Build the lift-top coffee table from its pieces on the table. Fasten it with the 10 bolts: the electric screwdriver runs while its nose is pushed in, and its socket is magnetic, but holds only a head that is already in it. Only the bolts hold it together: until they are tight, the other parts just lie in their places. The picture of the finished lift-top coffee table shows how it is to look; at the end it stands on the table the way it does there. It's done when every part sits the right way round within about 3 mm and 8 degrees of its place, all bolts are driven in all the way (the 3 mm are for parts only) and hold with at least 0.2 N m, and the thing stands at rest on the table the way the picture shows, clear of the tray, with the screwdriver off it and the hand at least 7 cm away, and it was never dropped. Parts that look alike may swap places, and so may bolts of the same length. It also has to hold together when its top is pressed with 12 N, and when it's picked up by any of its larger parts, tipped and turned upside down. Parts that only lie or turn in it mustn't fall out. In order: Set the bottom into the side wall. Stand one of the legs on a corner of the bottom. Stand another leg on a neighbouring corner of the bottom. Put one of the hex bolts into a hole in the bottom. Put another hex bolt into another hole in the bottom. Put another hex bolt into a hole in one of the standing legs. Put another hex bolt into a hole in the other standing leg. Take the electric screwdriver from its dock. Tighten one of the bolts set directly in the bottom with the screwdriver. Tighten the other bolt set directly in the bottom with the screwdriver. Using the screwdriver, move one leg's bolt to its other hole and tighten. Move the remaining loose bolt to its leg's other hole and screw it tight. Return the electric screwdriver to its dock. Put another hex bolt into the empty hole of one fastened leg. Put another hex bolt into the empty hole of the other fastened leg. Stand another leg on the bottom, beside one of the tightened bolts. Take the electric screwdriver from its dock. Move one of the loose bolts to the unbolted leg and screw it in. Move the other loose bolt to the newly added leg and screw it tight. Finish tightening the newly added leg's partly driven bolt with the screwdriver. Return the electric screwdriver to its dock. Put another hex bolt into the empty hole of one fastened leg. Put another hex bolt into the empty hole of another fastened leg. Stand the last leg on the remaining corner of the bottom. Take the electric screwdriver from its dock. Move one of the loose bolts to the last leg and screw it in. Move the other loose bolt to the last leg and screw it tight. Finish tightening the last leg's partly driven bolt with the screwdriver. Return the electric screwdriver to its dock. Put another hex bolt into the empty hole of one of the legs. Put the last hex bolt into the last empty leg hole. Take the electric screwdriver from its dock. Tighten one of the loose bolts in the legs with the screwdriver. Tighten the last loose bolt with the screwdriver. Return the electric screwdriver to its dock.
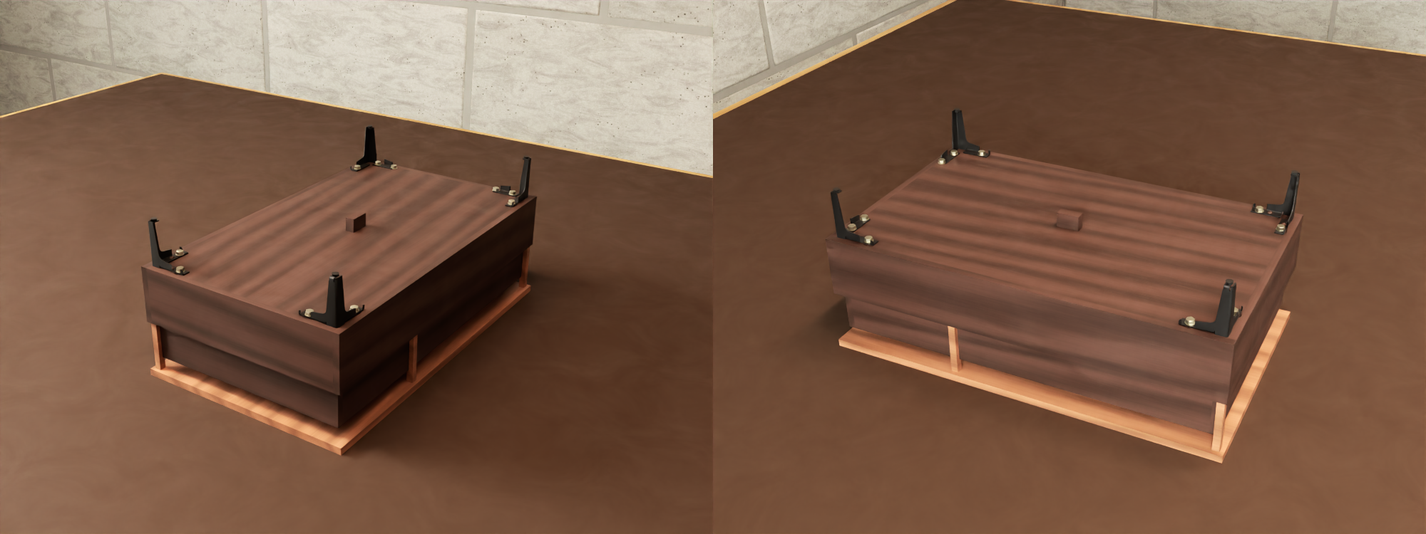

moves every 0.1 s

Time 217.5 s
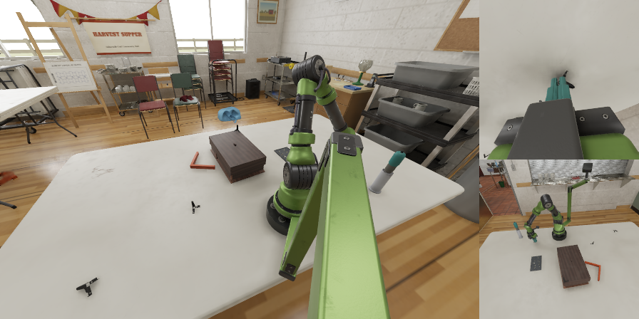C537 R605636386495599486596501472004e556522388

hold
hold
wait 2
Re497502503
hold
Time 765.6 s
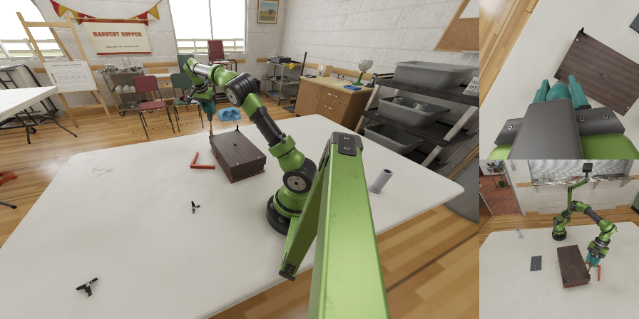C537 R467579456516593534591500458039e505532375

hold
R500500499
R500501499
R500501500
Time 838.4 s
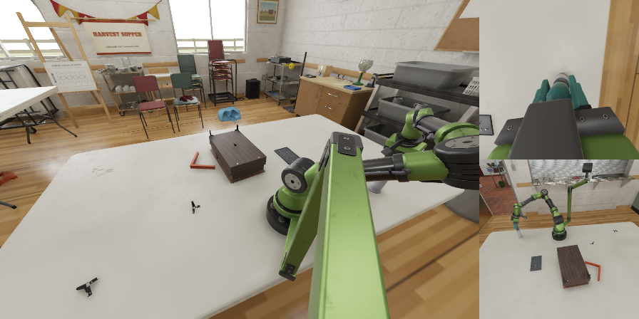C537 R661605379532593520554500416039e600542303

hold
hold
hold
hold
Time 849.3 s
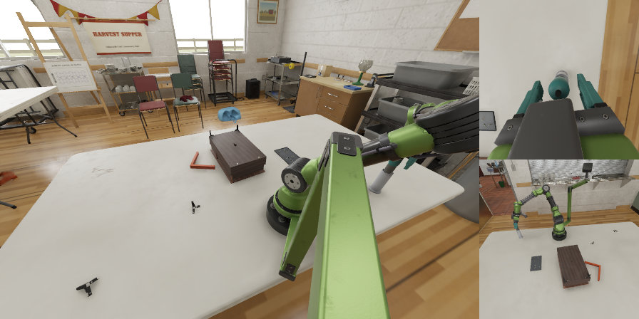C537 R659600378532592520554500416070e590529310

R489470493
R488465495500498497500
R486461500499496492492
R486463509497493484500e469487497
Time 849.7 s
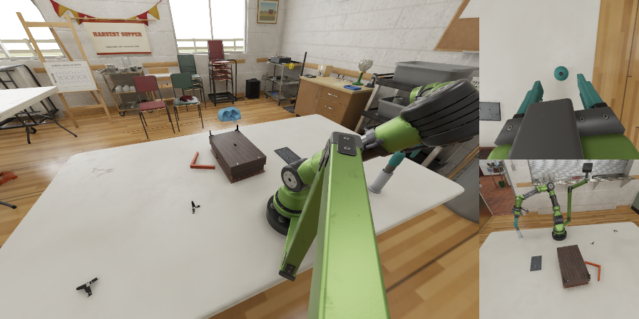C537 R653585376537591521556496417070e579524308

R487468517496489475500
R486474523495486471500
R485478526495484471491e473492500
R484483527494483472500e483498496
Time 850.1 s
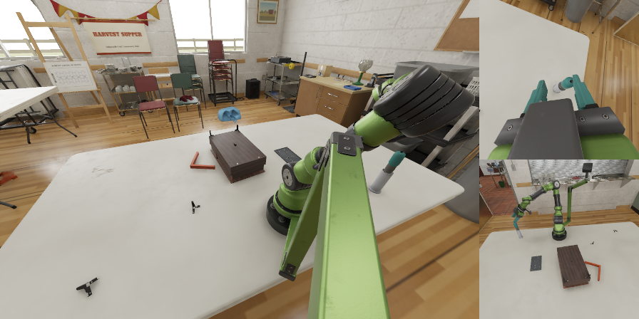C537 R647572387568568526564462433053e566519308

R483486527494481473500e493503493
R482489527493479475500
R480492527492478476492e505506491
R478495527491478477500e511508490
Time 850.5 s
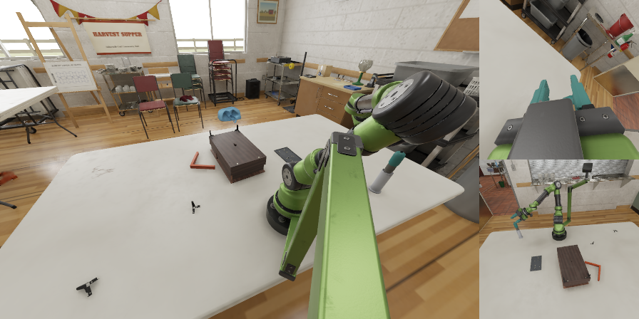C537 R638568399579544543561432459045e565521305

R476497528491477478500
R476501527489475480500
R476505526488474482491
R475508525487474484500
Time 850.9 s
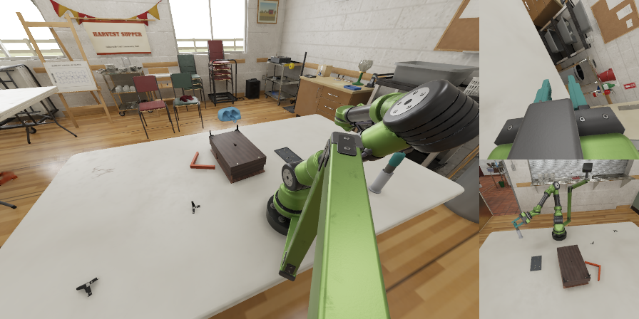C537 R628569410569532565547412493036e569523303

R473509525485474485495
R473512524484474486500
R473515522483474488496
R472518521482474490500
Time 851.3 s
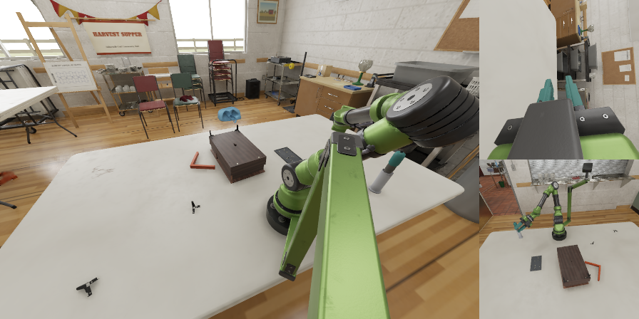C537 R616575421547538579524408530027e571522305

R472521520480475491500
R472524519479475493500
R471526518478476495500
R471528517477476496500
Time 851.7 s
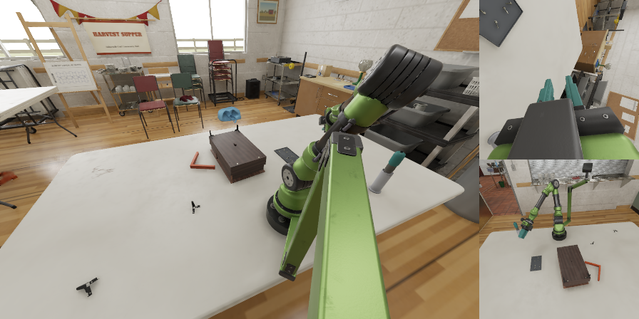C537 R604586429523560576498422562027e564514320

R472531516476477497503
R472533513475478498500
R471534511474479499500
R471536510473481500500
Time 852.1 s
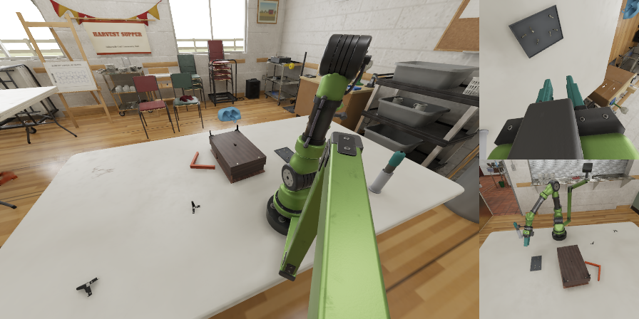C537 R591600435503585552473451583030e556509346

R473538510472482501494
R474541509472483502500
R475543508472485502500
R477543506474488502504
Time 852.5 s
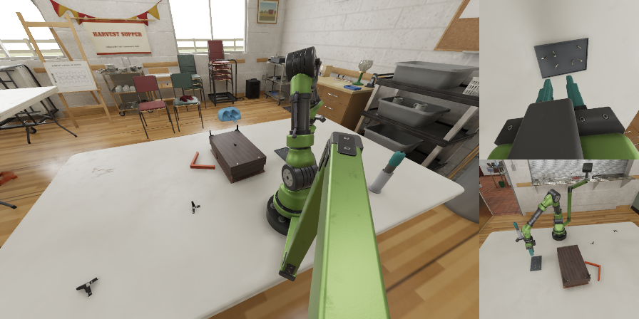C537 R580618439493599512453486587024e546516377

R480541505478490502500
R488536503486493501500
R496529501
R500517500499499500500
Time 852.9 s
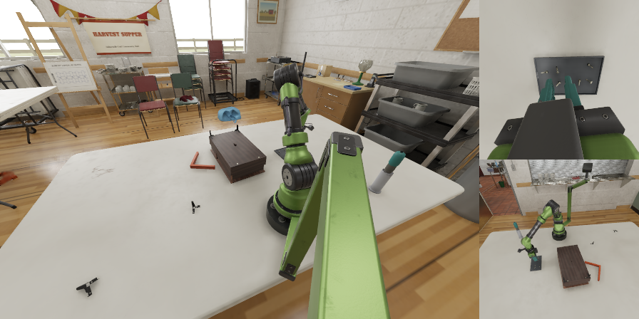C537 R576631440491599494446500584024e542528394

R500507500
R501501500
hold
hold
hold
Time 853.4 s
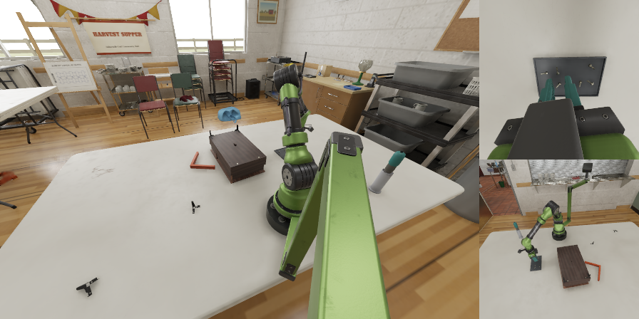C537 R576633440491599494446501584024e543529395

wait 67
R500500500500500500490
R500502500
R500506499500500500486
R500510498
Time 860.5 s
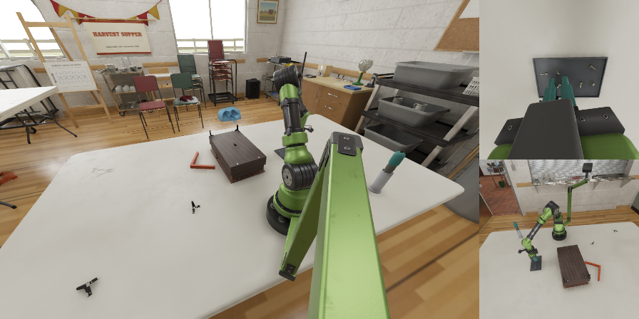C537 R576635440491599494446500584009e543529396

R500512498
R500511499
R500509500
R499505500
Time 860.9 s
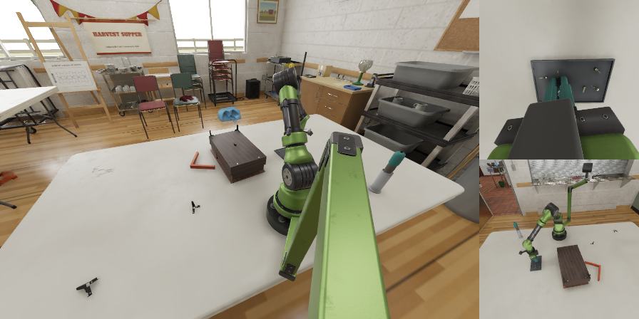C537 R576639439491599494446501584009e543531398

R499502500
hold
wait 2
Re496503502
hold
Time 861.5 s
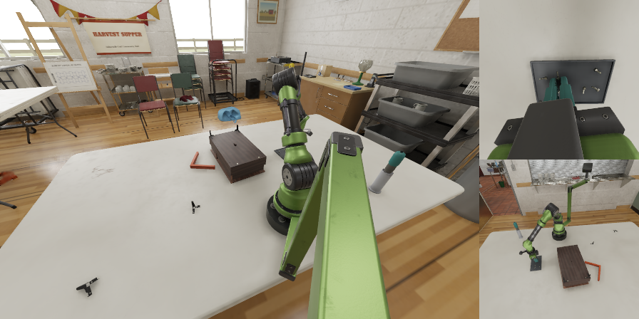C537 R576639439491599494446500584009e542532398

hold
R501500500500500500491
hold
R500500500
hold
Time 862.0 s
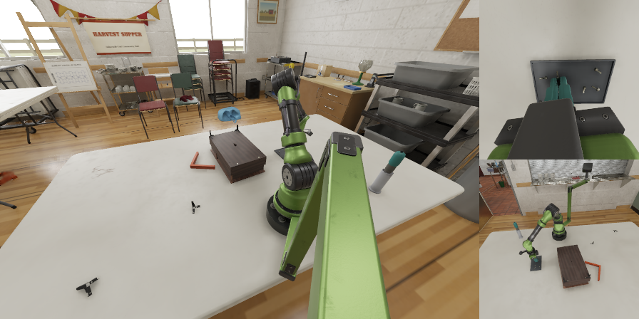C537 R576639439491599494446501584006e542532399

hold
hold
hold
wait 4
Re493504502
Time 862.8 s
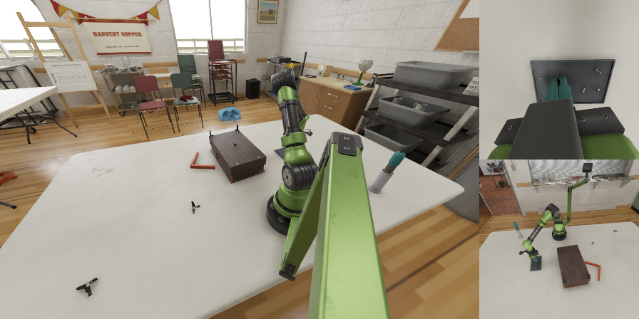C537 R576639439491599494446501584006e542532399

hold
hold
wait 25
R500499500
R499489500
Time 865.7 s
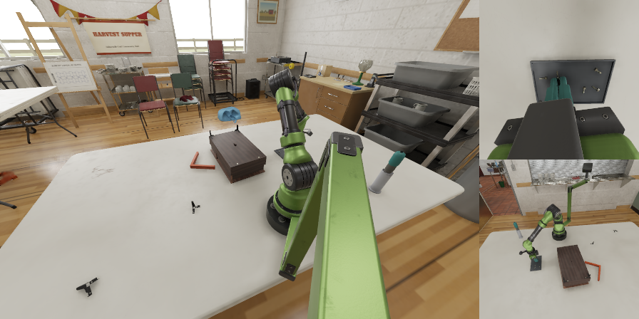C537 R576639439491599494446501584006e540533399

R497478501501499501500
R489470507503492506500
R480468514505485511500
R471470519509479515500
